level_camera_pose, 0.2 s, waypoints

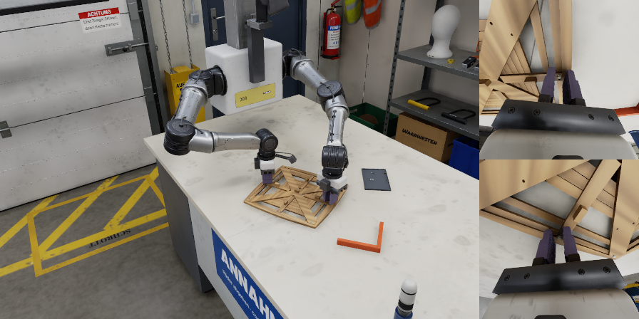R 56 869 1315, 0 100 0, 2 0 -100, 17. L 276 865 1162, 0 100 0, 66 0 -75, 17. Base. Camera 896, -3 51 86, 100 6 0
R514717579500600500502500400017 L569716540500600500566500425017 B500500500

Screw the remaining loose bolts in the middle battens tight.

L569716540500600501582500443017
